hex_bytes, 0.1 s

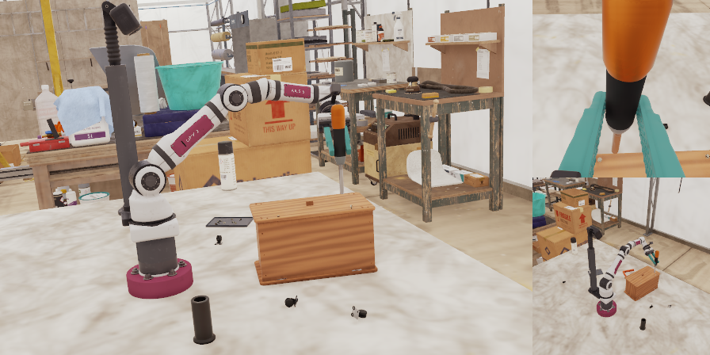R 160 279 1452, 0 46 -89, -100 0 -1, 29. Camera 608, -2 22 97, 100 8 0

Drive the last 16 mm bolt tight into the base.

7EE7C38078138027F5FFF
